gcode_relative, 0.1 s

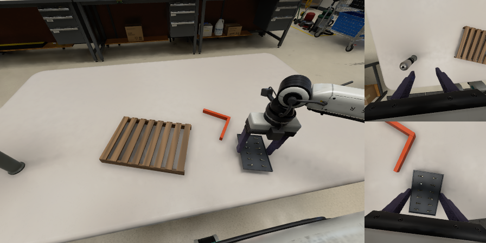R 373 -329 41, 0 0 -100, -29 -96 0, 96. L 469 444 269, 0 -1 -100, 0 -100 1, 70. Base. Head -12 48. Camera 148 -16 509, 66 -13 -74, -20 -98 0

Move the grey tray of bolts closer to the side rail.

T1 G91 G1 X-0.5 Y0.2 Z-5.9 A0.0 B0.0 C0.0 S85.8
T2 G91 G1 X5.0 Y18.4 Z0.1
